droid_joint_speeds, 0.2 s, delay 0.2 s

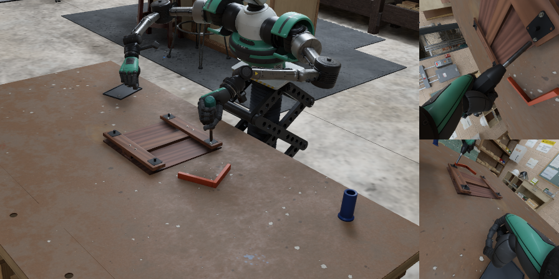R joints 87 67 -82 104 101 -38 -15, 571 -184 800, 4 23 -97, 72 67 19, 0, tips 18 40 106, 20 53 107, 7 45 64, -10 42 57, -22 41 53. L joints 89 67 -70 92 52 -46 -43, 703 416 912, 59 63 -51, -61 76 22, 0, tips 37 -65 102, 20 -35 72, 5 -34 72, -9 -29 69, -21 -28 68. Torso joints 143. Base. Camera 1787 1589 1714, -60 -65 -47, -75 66 5

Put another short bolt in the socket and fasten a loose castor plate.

[-0.15, -0.04, 0.13, 0.03, 0.27, 0.09, -0.59, 1.00, 0.000, 0.000, 0.000, 0.000, 0.000, 0.000, 0.000, 0.000, 0.000, 0.000, 0.000, 0.000, 0.000, 0.000, 0.000, 0.00, 0.00, 0.00, 0.00, 0.00, 0.00, 0.00, 1.00, 0.000, 0.000, 0.000, 0.000, 0.000, 0.000, 0.000, 0.000, 0.000, 0.000, 0.000, 0.000, 0.000, 0.000, 0.000, 0.000, 0.000, 0.000, 0.00]
